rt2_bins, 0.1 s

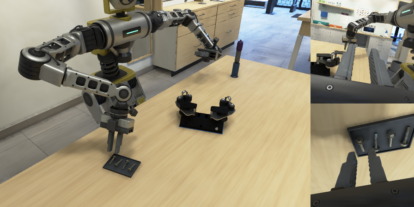R 377 -385 51, 12 -40 -91, 95 31 -1, 19. L 299 312 205, 0 -96 26, -100 -1 -4, 24. Base. Camera 919 -796 638, -55 66 -51, 77 64 0

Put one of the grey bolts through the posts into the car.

0 128 128 128 128 128 128 210 128 128 128 128 128 128 200 128 128 128
